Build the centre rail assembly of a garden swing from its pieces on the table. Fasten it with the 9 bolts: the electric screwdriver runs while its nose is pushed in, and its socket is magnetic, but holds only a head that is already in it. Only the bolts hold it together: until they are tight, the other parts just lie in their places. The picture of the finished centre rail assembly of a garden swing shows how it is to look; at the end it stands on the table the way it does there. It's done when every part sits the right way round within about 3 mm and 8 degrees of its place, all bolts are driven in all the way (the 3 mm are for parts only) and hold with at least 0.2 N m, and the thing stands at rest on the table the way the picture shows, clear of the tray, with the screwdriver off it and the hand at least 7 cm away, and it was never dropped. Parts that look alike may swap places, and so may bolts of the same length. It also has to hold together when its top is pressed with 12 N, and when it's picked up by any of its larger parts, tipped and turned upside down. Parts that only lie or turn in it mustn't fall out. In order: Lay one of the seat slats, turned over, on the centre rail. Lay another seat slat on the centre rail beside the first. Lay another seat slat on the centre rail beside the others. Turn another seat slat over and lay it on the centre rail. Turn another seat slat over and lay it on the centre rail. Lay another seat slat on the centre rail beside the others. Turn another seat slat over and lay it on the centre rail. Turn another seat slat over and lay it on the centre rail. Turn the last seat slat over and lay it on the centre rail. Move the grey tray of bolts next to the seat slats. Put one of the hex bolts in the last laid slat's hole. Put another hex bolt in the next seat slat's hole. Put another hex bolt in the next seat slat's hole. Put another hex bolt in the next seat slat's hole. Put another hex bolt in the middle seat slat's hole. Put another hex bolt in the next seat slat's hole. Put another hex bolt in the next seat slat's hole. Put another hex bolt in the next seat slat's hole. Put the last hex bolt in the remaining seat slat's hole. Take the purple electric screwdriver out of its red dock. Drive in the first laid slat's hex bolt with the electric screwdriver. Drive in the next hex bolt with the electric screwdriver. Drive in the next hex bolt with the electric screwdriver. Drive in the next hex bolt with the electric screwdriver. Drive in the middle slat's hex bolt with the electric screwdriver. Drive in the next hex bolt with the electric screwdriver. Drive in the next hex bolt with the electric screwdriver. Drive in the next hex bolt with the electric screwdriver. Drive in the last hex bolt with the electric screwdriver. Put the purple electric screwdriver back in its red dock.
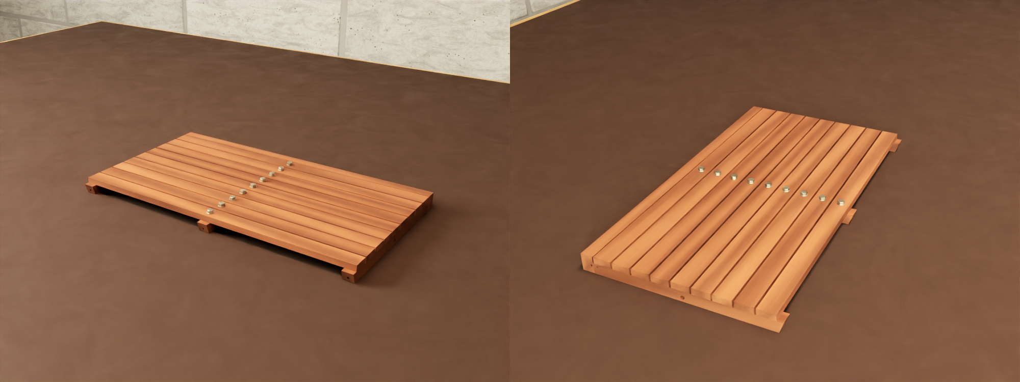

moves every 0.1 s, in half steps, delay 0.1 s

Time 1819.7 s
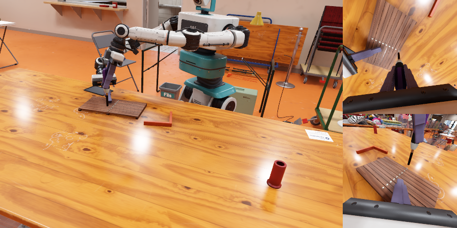C526 R425637551537554425410500456000e440580665 L427608527469594488542502409027e523548538

hold
hold
hold
hold
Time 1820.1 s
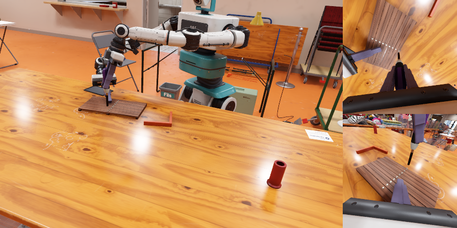C526 R425637551537554425410500456000e440580665 L427608527469594488542502409027e523548538

hold
hold
hold
L500502498
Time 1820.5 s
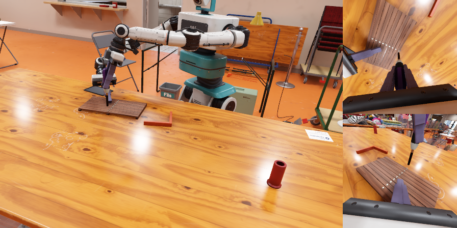C526 R425637551537554425410500456000e440580665 L427608527469594488542502409027e523548538

L500508498
L502510498
L502510498
L502510498
